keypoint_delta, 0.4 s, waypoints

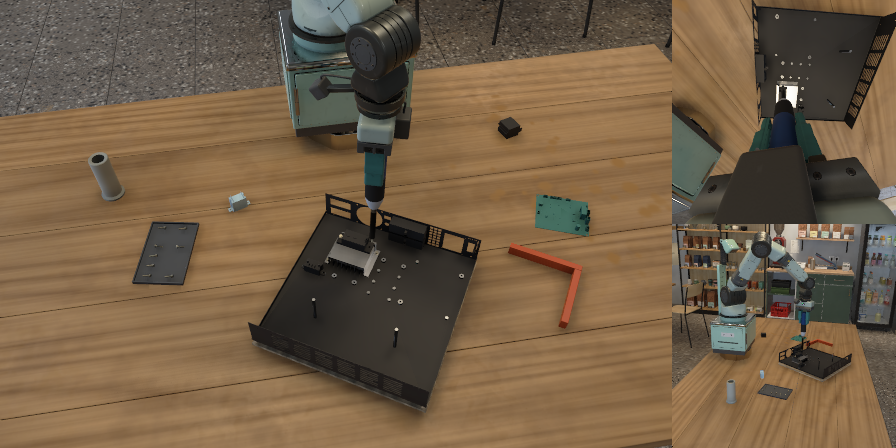R 48 639 650, -1 100 0, -16 0 -99, 32. Camera 892, -2 76 64, 100 2 0

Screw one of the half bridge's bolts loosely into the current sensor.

R484489492512499485486499516
